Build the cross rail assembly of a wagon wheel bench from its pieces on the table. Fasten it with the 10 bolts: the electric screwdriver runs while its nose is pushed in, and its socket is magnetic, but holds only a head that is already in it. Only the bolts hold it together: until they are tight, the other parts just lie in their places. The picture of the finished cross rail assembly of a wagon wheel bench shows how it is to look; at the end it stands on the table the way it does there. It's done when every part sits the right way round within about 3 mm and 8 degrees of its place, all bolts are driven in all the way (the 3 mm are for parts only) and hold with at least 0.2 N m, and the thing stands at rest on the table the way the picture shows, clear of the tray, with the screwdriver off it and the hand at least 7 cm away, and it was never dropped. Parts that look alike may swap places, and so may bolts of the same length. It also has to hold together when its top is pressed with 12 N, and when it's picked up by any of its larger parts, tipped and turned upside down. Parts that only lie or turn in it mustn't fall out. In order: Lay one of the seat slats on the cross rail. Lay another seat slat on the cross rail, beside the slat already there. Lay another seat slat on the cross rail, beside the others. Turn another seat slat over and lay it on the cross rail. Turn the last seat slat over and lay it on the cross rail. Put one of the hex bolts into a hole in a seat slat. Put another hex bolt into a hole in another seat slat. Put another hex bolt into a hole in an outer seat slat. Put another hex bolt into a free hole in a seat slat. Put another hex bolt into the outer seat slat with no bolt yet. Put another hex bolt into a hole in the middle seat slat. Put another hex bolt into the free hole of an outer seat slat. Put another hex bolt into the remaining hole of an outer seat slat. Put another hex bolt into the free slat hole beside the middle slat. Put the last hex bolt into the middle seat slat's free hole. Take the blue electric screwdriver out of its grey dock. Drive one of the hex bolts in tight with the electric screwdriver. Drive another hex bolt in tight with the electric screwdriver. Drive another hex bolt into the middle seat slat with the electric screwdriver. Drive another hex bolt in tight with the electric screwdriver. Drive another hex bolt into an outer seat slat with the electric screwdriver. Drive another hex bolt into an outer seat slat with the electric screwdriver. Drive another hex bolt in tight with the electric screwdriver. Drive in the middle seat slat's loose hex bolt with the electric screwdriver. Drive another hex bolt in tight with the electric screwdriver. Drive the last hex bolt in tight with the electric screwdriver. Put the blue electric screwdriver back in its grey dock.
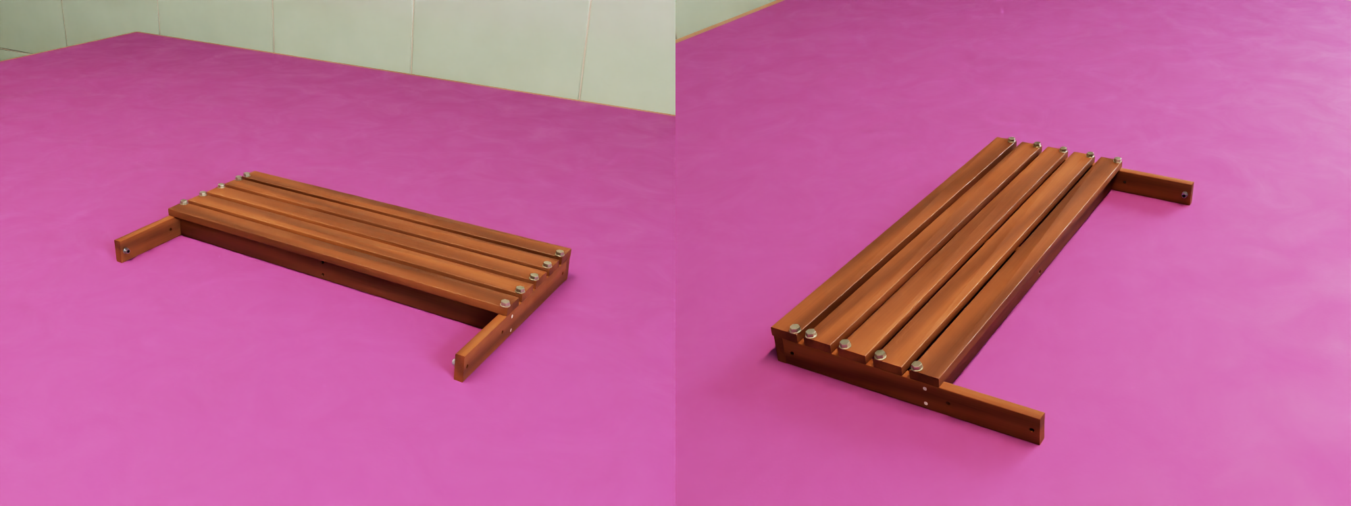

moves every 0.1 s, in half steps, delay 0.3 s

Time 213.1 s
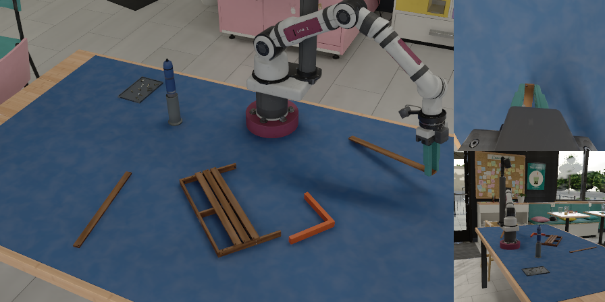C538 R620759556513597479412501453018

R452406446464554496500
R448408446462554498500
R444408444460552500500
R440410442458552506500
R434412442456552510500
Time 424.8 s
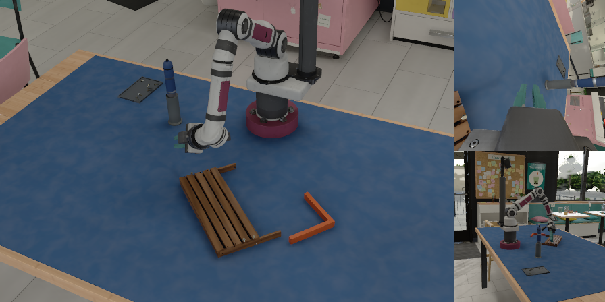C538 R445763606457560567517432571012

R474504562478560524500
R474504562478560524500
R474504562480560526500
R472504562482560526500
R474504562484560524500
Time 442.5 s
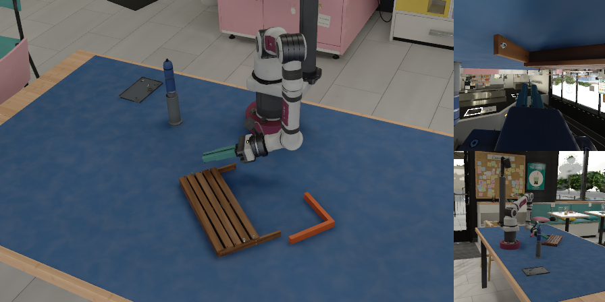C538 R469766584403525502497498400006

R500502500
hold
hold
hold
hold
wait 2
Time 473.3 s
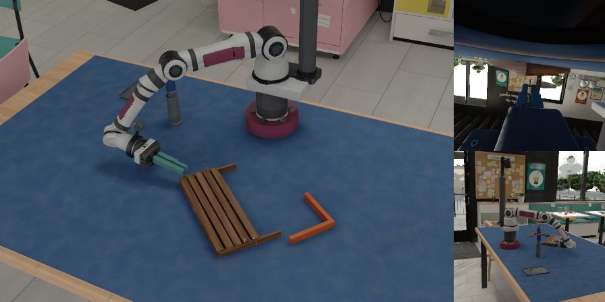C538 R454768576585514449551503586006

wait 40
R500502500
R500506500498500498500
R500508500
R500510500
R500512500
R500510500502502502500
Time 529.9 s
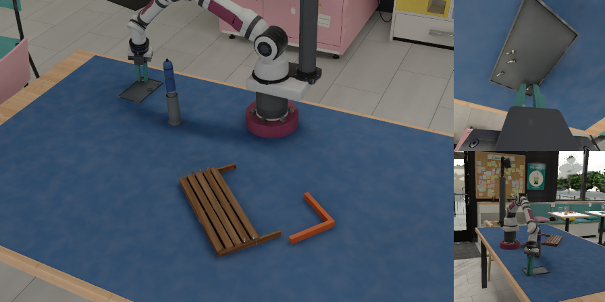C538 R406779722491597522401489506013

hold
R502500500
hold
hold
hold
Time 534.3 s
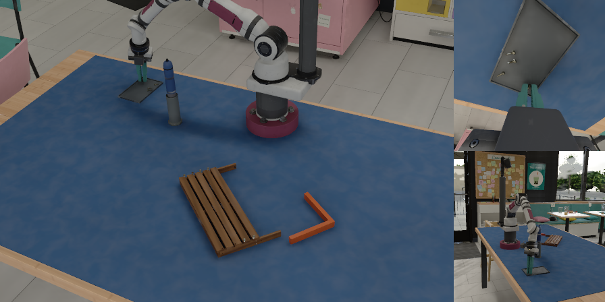C538 R406779722490597522401489506006

R494484460500514500500
R490494436500522500500
R488500414500530500500
R486500400500536500500
R490502396498538500500
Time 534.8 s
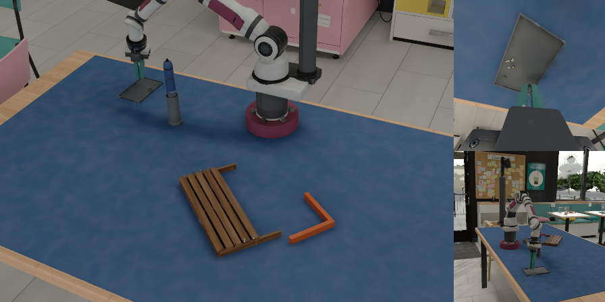C538 R405773714493597524402488517006

R492502394498540500500
R496502392498540500500
R499502390498540500500
R505502388498542500500
R511502388498542500500
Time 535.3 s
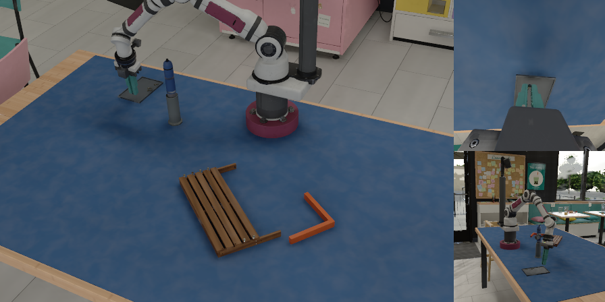C538 R403774686501597525414488549006

R519500390498542500500
R526500392496542500500
R534500394496544498500
R542502396498544498500
R550502398498542500500
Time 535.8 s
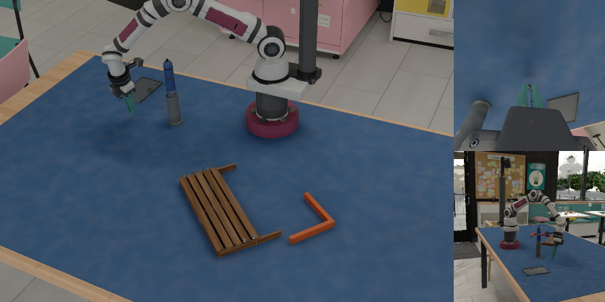C538 R407774657509597523439487578006

R556502402498542500500
R560502404496542498500
R564502406496542498500
R568502410496542498500
R570502414498540498500
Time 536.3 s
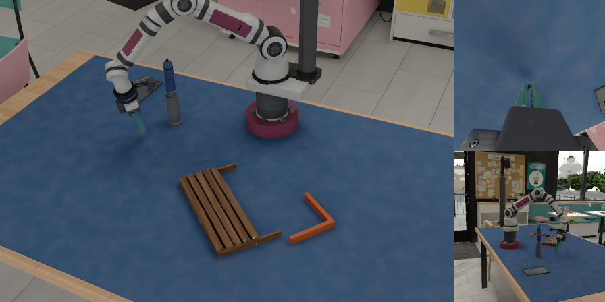C538 R420774630517597518473487595006

R570502418498538498500
R568502424496536500500
R556508438496528500500
R542516454498522498500
R524520474498514498500
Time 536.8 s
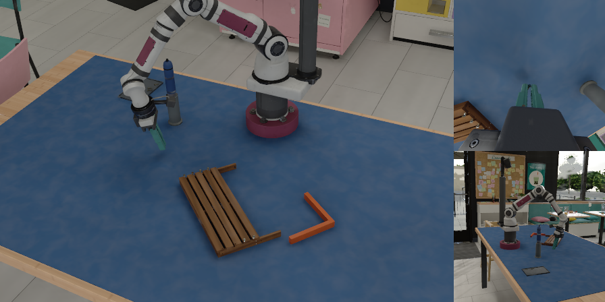C538 R438774608521597511508487599006

R512518488
R502510496
hold
R500500500
hold
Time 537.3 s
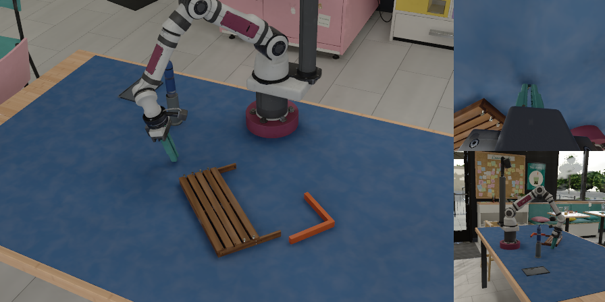C538 R445778602523597508518488598006

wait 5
R500504500
R500508500
R500508500
R500506500
R500504500
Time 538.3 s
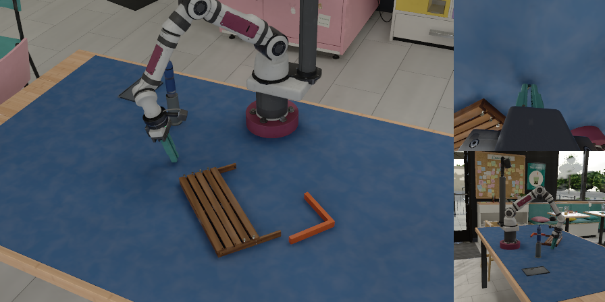C538 R445779602523597507518488598006

R500502500500500500509
hold
hold
hold
hold
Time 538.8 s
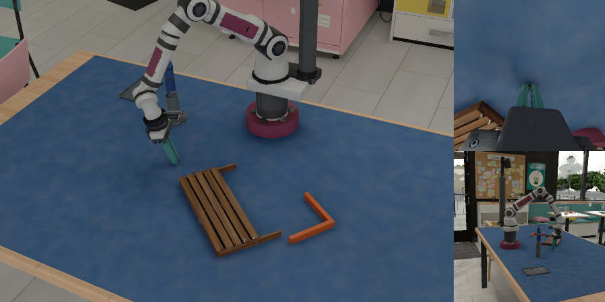C538 R445780602523597507518488598006

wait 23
R500496500
R500490502
R500486502498502494500
R500488500494506486500
R502492500488510476500
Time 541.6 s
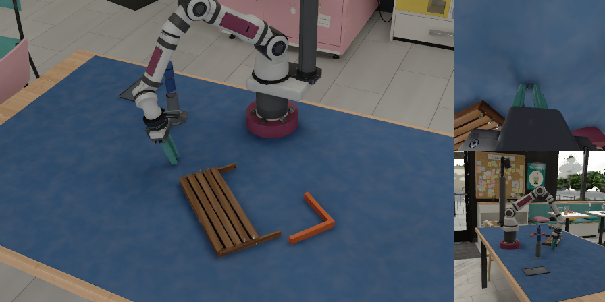C538 R445779602523597507518488598015

R502494500480514462500
R502494500476518452500
R502492500472522444500
R500490500472524442500
R498488498472522444500
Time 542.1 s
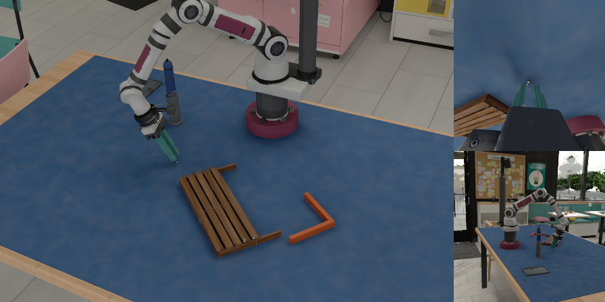C538 R445776602552584489528496596015

R498492498474520452500
R498502500480516462500
R498510500486512472500
R500514500
R502512500498502496500
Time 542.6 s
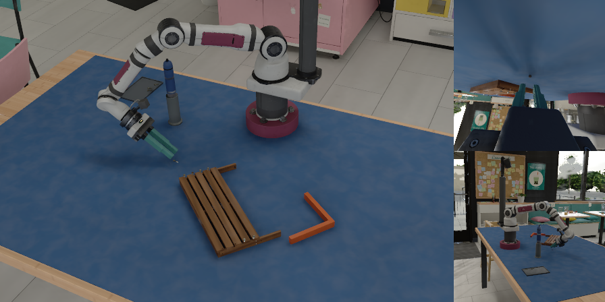C538 R444774602577553464542501591015

hold
R500502500
R500502500500500500500
hold
hold
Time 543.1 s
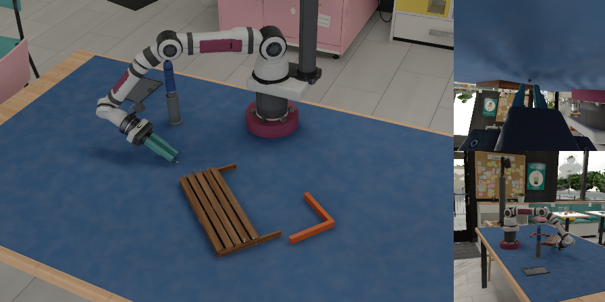C538 R444776602579546460545501589015

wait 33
R498504500
R498508500500502500500
R498510500
R500510500500500500485
R500508500500500500500
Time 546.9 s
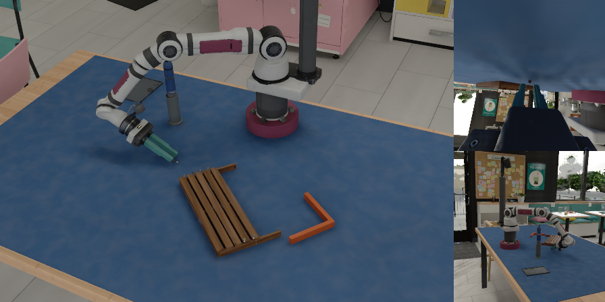C538 R444777602579546460545501589015

hold
hold
hold
hold
hold
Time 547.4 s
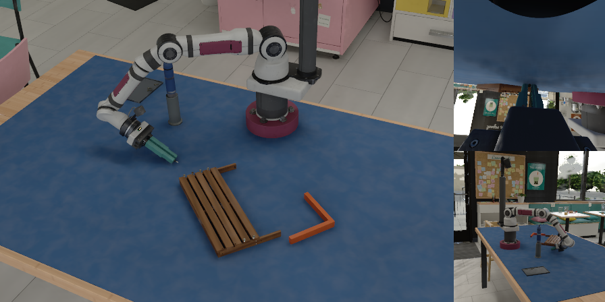C538 R444779602579546459546501589006

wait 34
R500496500
R500484502
R500472500
R502464498502500502500
R508466492504498508500
R516476484508496518500
R526484476512496530500
R536488470516496542500
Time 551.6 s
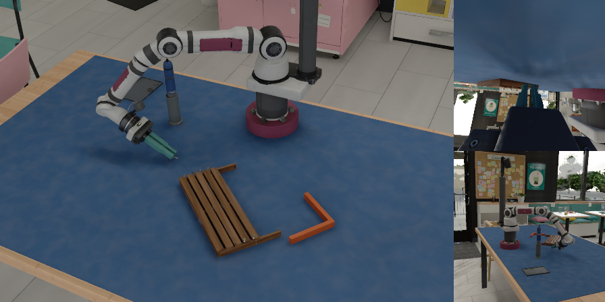C538 R444773602578548460546501589006

R544488466520494550500
R548488464524492556500
R550488466524492560500
R552488468526492562500
R550488472524494558500
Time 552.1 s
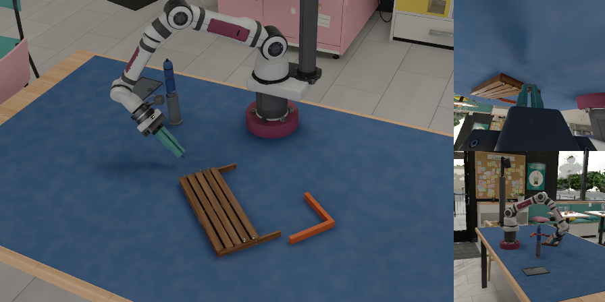C538 R453769594557577471541504591006

R544490478520494550500
R538492484518494542500
R532494488514496536500
R526496490512498530500
R524498492510498526500
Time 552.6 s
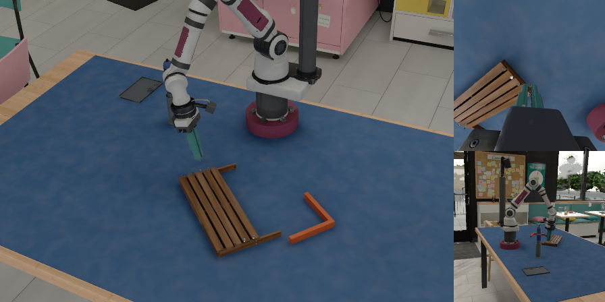C538 R466767587510599493533503594006

R524498494510498526500
R524498496510498526500
R520502494508498524500
R516514496506498518500
R510520498504500512500
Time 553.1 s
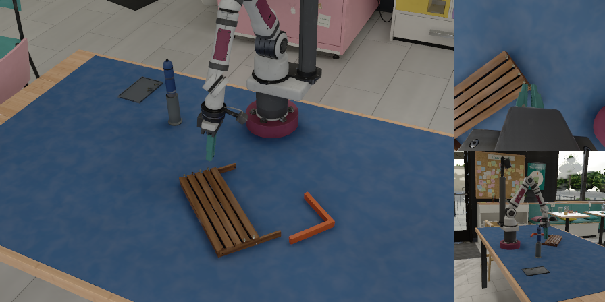C538 R474766585480598504529502596006

R506520500502500506500
R502514500
R500506500
R500502500
hold
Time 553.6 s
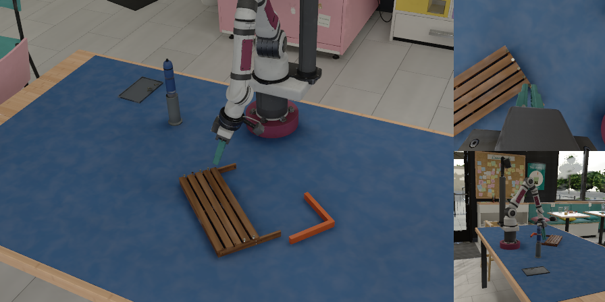C538 R477770585470595507528501596006

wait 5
R500500500502500502500
hold
R500500500500500500500
hold
hold
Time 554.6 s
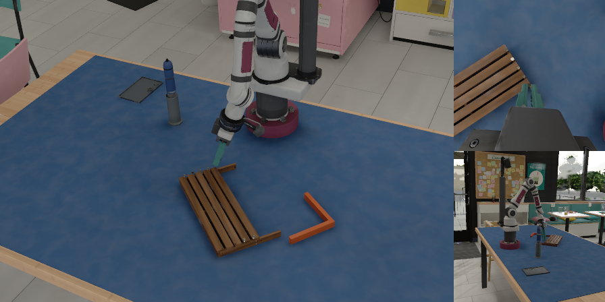C538 R477770585469595508528501596006

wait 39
R500502500
R500504500498498498500
R500508500498496498500
R500510500
R500512500
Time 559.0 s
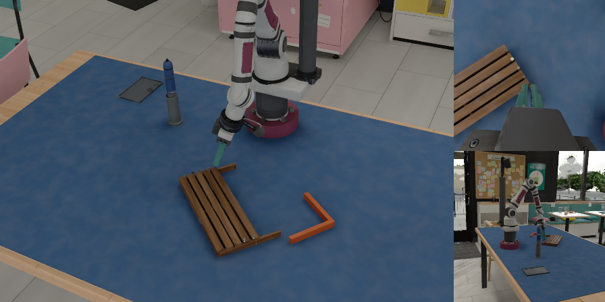C538 R477771585470595507528501596006

R500510500500502502500
R500508500500504502500
R500506500
hold
hold
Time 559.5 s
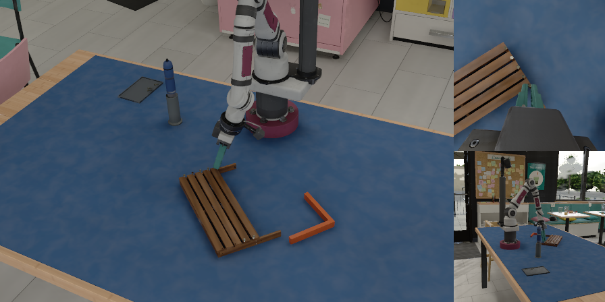C538 R476773585470595507528502596006

hold
hold
hold
hold
hold
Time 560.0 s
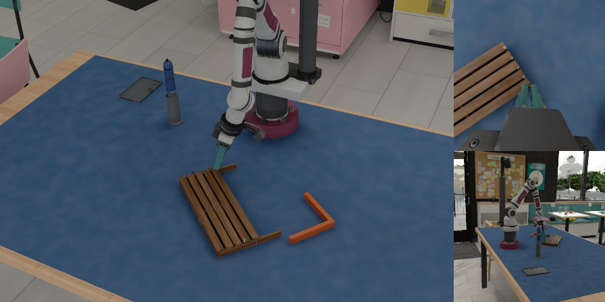C538 R476774585470595507528502596006

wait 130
R500500500500500500515
R500500500500500500506
hold
hold
hold
hold
hold
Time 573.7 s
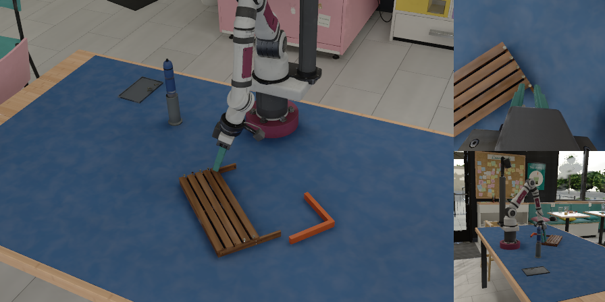C538 R476774585470595507528502596012

R500492500
R500482500
R498474504
R492470510500504498500
R480478524498508496500
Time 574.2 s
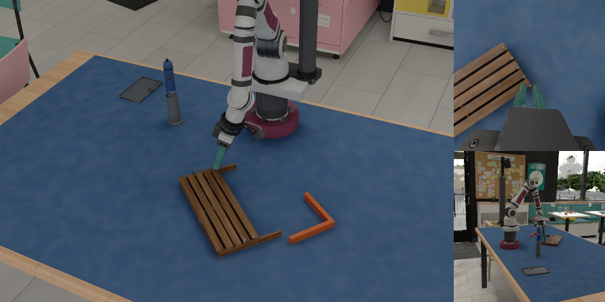C538 R476772585470595507528502596012

R466492540496514494500
R450502558496518494500
R438506570496522492500
R430506576494524490500
R426504578494524492508
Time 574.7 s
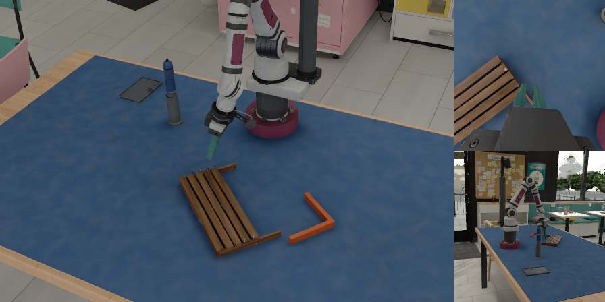C538 R469768593475597507537503593012

R424504576496524492500
R422506572496524492500
R420504572496524492500
R420502572496522492500
R420502572496522494500
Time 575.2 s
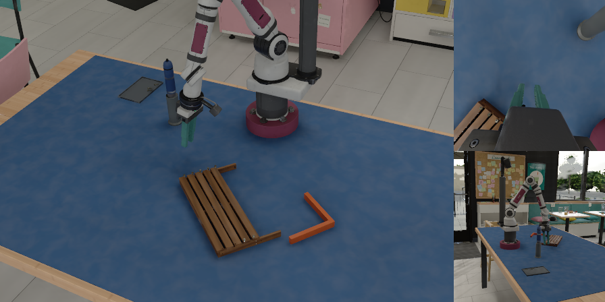C538 R450770613486599505557504582020

R420504574498522494500
R422506576498522492500
R422506578496522492500
R426506580496522494500
R430506584498518496500
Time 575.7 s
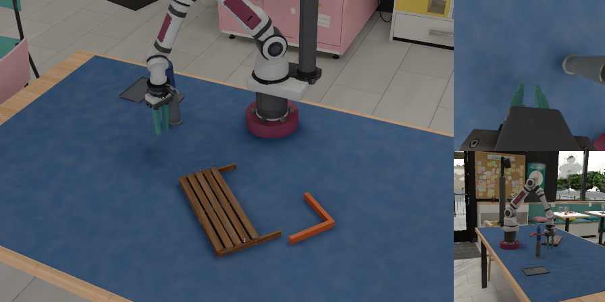C538 R427771633497600501574502568020

R436506590500512498500
R442506594
R452506598
R464506604
R478504608
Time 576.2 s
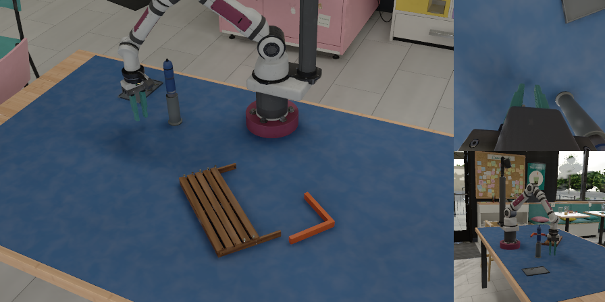C538 R411772654501600498581501559020

R492504608
R505504610
R514506608
R522506606
R526506600
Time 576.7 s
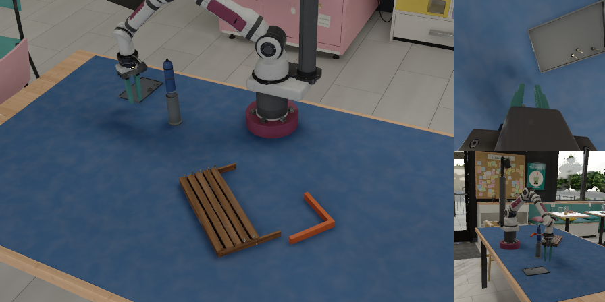C538 R406773685500600498581501559020

R526508586502500498500
R522514566
R516520544
R508518522
R502512508
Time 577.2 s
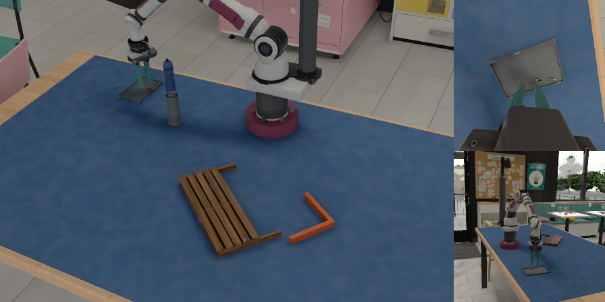C538 R412775705500600498581501559020

R500506502
hold
hold
hold
hold
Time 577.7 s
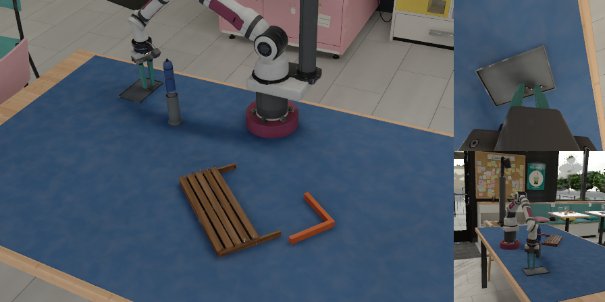C538 R413778708500600499581501559020

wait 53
R500504500500504500500
R500508500500506500500
R500512500500506500500
R500512498500502500497
hold
R500502500
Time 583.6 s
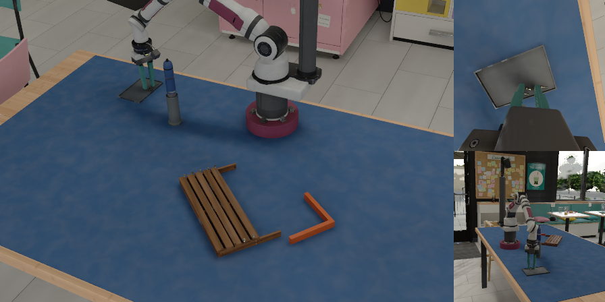C538 R413779708500600499583500556020

R500502500500500500497
hold
hold
hold
hold
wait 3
